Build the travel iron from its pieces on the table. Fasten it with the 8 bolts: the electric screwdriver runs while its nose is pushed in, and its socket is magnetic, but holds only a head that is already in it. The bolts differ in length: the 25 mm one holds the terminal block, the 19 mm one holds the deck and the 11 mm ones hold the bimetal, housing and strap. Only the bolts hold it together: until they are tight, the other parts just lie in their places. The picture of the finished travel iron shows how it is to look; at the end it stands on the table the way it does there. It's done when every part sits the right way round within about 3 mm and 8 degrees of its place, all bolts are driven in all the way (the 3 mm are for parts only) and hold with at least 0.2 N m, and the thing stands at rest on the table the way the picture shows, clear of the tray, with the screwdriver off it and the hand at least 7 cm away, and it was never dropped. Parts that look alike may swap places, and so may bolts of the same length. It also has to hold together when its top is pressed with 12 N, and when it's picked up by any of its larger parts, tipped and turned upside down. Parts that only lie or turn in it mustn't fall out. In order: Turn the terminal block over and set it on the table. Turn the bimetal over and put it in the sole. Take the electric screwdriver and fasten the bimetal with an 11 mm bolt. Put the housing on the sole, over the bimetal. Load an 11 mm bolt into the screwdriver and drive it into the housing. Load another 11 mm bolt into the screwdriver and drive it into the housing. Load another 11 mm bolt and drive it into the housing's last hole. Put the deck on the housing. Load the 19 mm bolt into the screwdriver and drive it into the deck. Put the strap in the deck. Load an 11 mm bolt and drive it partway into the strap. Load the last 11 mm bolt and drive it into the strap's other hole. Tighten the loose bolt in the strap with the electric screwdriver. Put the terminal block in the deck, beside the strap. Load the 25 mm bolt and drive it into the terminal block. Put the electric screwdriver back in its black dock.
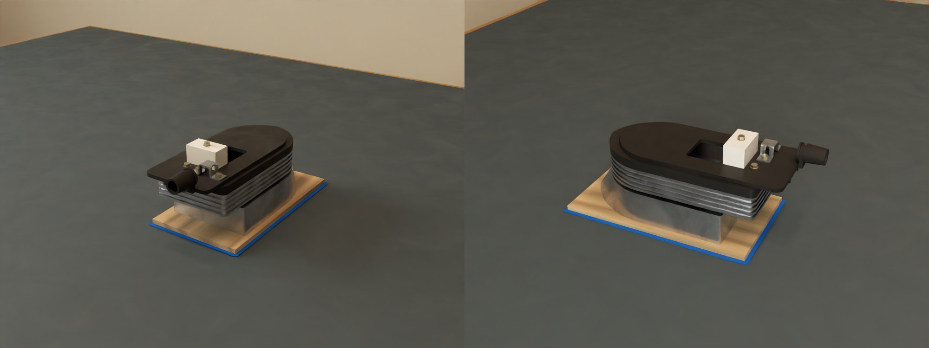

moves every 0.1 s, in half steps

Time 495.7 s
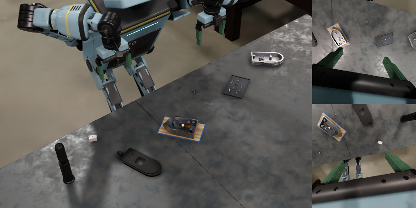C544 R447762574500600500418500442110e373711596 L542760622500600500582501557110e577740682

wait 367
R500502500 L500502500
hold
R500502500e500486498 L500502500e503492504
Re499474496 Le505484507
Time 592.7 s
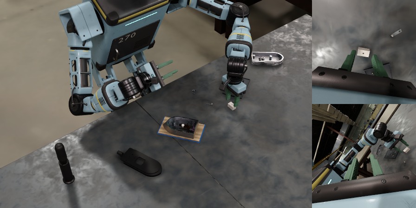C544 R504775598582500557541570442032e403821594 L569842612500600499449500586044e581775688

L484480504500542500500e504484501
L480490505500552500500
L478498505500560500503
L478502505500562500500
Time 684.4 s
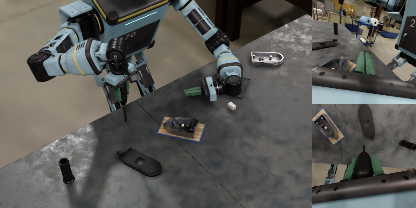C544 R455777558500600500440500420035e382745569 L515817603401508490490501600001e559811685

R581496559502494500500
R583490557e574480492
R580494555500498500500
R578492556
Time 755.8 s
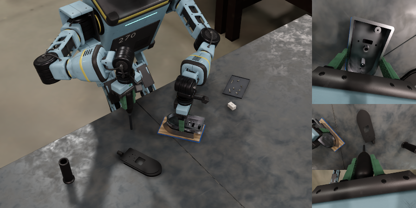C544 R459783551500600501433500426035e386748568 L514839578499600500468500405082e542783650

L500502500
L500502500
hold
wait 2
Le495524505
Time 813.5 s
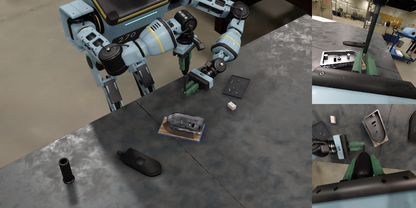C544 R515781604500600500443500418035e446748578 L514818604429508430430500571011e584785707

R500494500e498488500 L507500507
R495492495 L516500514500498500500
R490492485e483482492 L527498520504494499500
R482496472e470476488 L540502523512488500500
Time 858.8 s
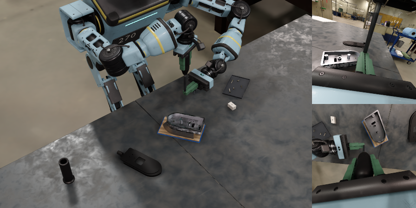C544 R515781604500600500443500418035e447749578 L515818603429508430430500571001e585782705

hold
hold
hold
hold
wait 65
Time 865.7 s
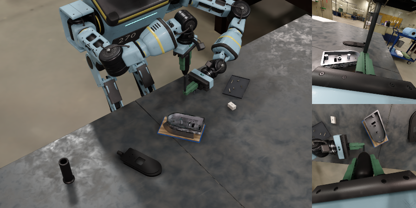C544 R515781604500600500443500418035e447749578 L515818603429508430430500571001e585782705

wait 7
L500498500498500500514
L500500500500500500511
L500500500500500500500
hold
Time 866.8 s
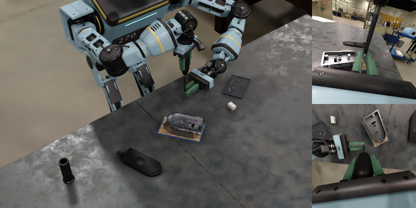C544 R515781604500600500443500418035e447749578 L515817603429508430430500571011e585782705

hold
R500496500 L503500504
R500494500e496486499 L507500509
R499492496 L516500514502498502500e506490515
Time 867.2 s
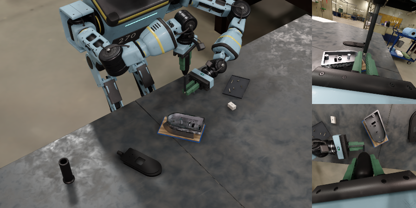C544 R515781603500600500443500418035e446748578 L515817604429508430430500571011e586783706

R500490488 L523498521506498503500
R504490473e488472500 L531496522513494508500
R506506457e485474496 L534510524524488515500e509484535
R510508440 L537506519533482520500
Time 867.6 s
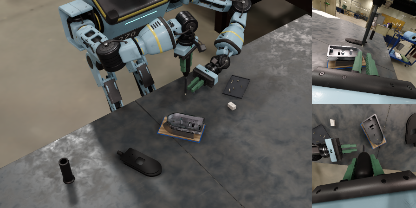C544 R516780598500600500443500418035e444743578 L522817609433511427426488566011e587778712

R508522426 L535514517544476524503
R511520418498500498500 L538506513546472528500
R511530416 L536512515547472530495
R510532426 L539512517545470532500
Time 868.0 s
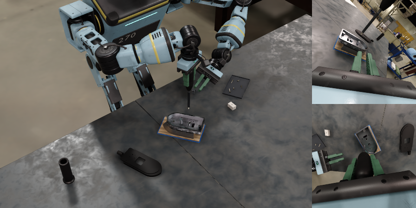C544 R519785580500600500443500418035e443746576 L530820612444524421422453541009e589773720

R508534440e502512500 L539512517545468532500
R506536459 L539512517545468530500
R503536477 L539512517543466530500
R501536492 L539512517541464531500
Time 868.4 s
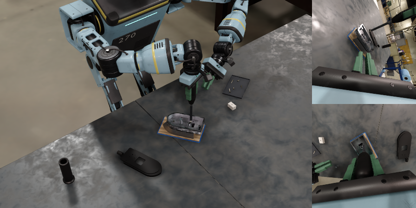C544 R520794571500600499443500418035e444750576 L539823616457539419432427501009e589769725

R500532498 L537512517539464531500e498504527
R500524500 L539512517538462529500
R500516500 L539512519538462529500
R500506500 L541512519536460529500
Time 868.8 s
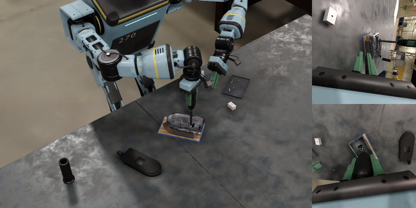C544 R520800570500600499443500418035e443754576 L547826620469555422456419461009e589770731

L539512519534460530500
L537512519534458528500
L537512519534456526500
L537512521532456526500
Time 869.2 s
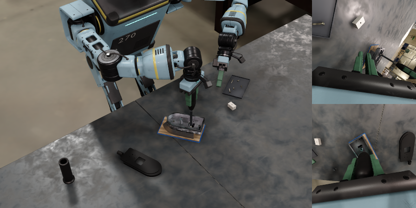C544 R520800570500600499443500418035e443754576 L556828624479568430492428431009e589769734

L537510521532454526500
L537510521532454524500
L537510521531454522500
L537510521531452522500
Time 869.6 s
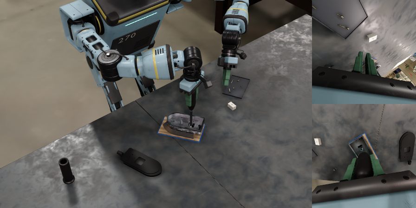C544 R520800570500600499443499418035e443754576 L564831629487581442531448420009e589768734

L537510521531450520500e502488486
L538512523533450518500
R500500500 L538512523532448516500
L536512523532448514500
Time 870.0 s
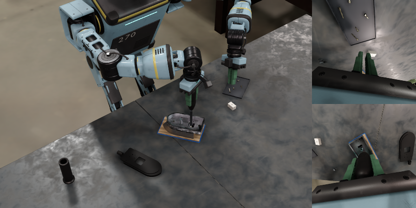C544 R520800570500600499443500418035e443753576 L573833634494591460567474430009e589767730

L538508523532448510500
L536508523531446508500
L536510523531446508500
L534512524531450506500e502494467
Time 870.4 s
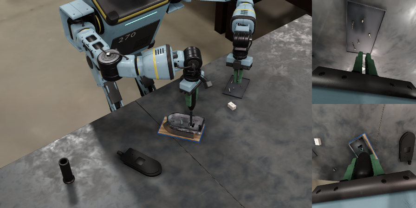C544 R520800570500600499443499418035e443753576 L581836639499598482591494460009e590766725

L529514522527454502500
L523518517522462501500
L514524512516474500500
L507522507508488499500
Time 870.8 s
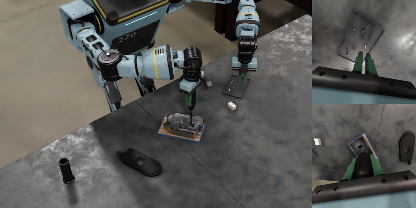C544 R520800570500600499443499418035e443753576 L586840643500600499599500487009e590767719

L502518502502496500500
L502510500
L500504500
hold
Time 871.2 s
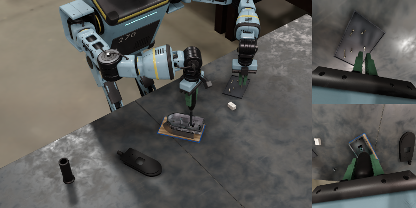C544 R520800570500600499443500418035e443753576 L586842643500600499599500489009e589768718

hold
hold
hold
hold
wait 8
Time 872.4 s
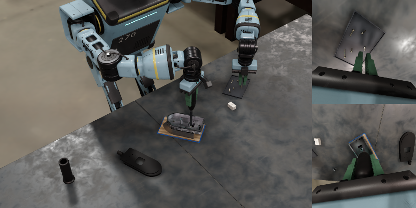C544 R520800570500600499443500418035e443753576 L586842643500600499599500489009e589768718

hold
hold
hold
hold
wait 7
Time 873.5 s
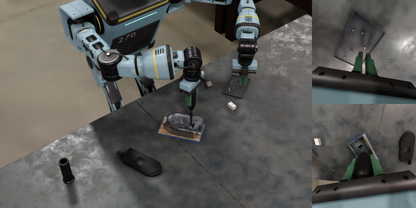C544 R520800570500600499443500418035e443753576 L586842643500600499599500489009e589768718

hold
hold
hold
hold
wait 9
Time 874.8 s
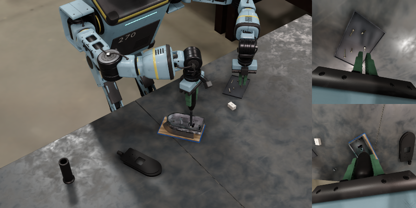C544 R520800570500600499443500418035e443753576 L586842643500600499599500489009e589768718

hold
hold
hold
hold
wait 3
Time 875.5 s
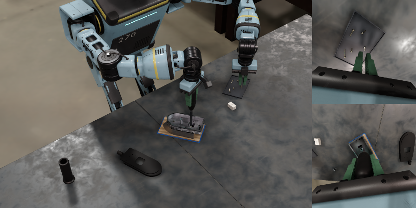C544 R520800570500600499443500418035e443753576 L586842643500600499599500489009e589768718

hold
hold
hold
hold
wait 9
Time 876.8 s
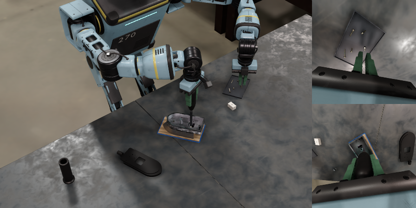C544 R520800570500600499443500418035e443753576 L586842643500600499599500489009e589768718

hold
hold
hold
hold
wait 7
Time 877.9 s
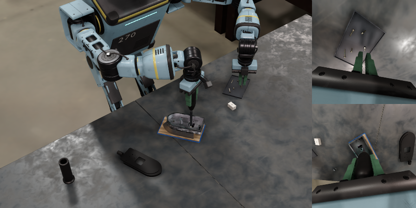C544 R520800570500600499443500418035e443753576 L586842643500600499599500489009e589768718

hold
hold
hold
hold
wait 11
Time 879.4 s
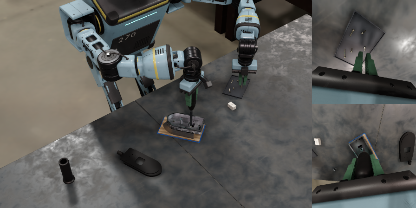C544 R520800570500600499443500418035e443753576 L586842643500600499599500489009e589768718

hold
hold
hold
hold
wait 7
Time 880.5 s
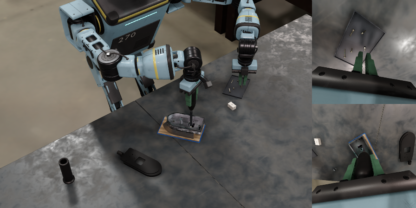C544 R520800570500600499443500418035e443753576 L586842643500600499599500489009e589768718

hold
hold
hold
hold
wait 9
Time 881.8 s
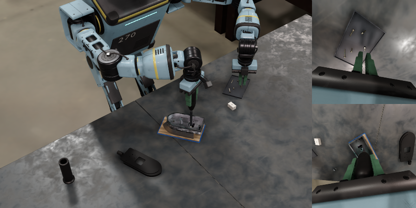C544 R520800570500600499443500418035e443753576 L586842643500600499599500489009e589768718

hold
hold
hold
hold
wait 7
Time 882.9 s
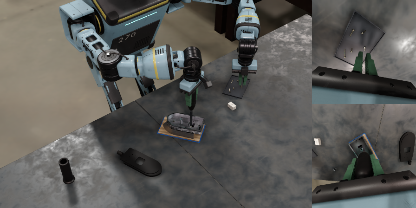C544 R520800570500600499443500418035e443753576 L586842643500600499599500489009e589768718

hold
hold
hold
hold
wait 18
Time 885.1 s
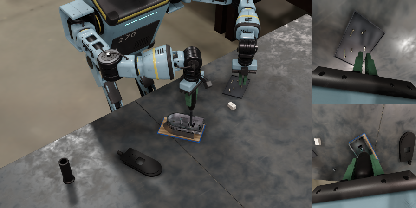C544 R520800570500600499443500418035e443753576 L586842643500600499599500489009e589768718

hold
hold
hold
hold
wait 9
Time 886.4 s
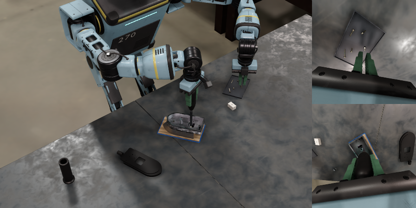C544 R520800570500600499443500418035e443753576 L586842643500600499599500489009e589768718

hold
hold
hold
hold
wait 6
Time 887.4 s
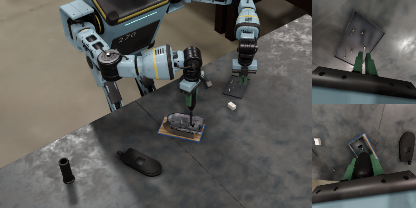C544 R520800570500600499443500418035e443753576 L586842643500600499599500489009e589768718

hold
hold
hold
hold
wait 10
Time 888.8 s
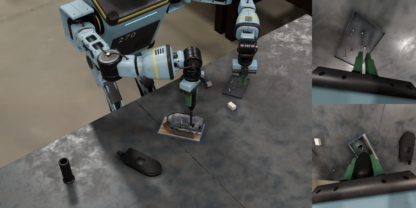C544 R520800570500600499443500418035e443753576 L586842643500600499599500489009e589768718

hold
hold
hold
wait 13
L500502500
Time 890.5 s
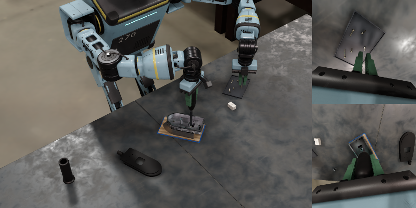C544 R520800570500600499443500418035e443753576 L586842643500600499599500489009e589768718

R500500500 L500508500
R500502502 L500512500
R500502502 L500512500
R500502500 L500510500
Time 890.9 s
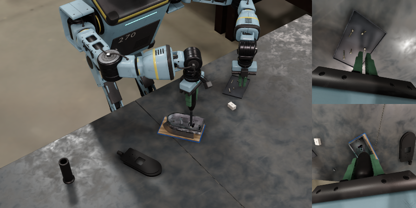C544 R520801570500600499443499418035e443754576 L586845643500600499599500489009e589769718

R498502500 L500510500
R498502500 L500510500
R500502500 L500510500
R500504500 L500512500
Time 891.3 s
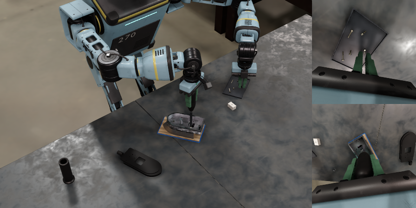C544 R520802570500600499443500418035e443754576 L586847643500600499599500489009e589770718

R500504502 L500512500
R500504500 L500510500
R500506500 L500508500
R500508500 L500506500500500500503
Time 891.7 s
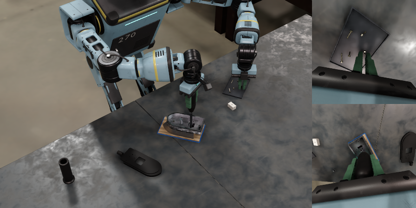C544 R520804570500600499443500418035e443755576 L586849643500600499599500489009e589771717

R500508500 L500502500500500500503
R500508500 L500502500500500500495
R500508500
R500512500
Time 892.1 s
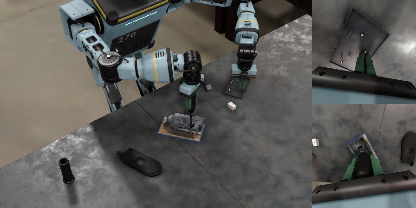C544 R520805570501600499443499418035e443756576 L586849643500600499599500489003e589771717

R500512500
R500512500 L500500502
L501500504
L501502504
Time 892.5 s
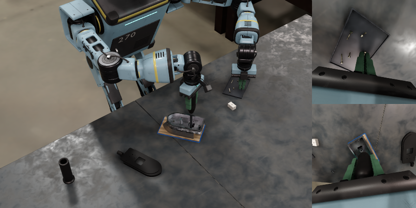C544 R520805570500600499443499418035e443756576 L586849644500600499599500489003e589771718

L501502504
L501502504500500500495
R500510500
hold
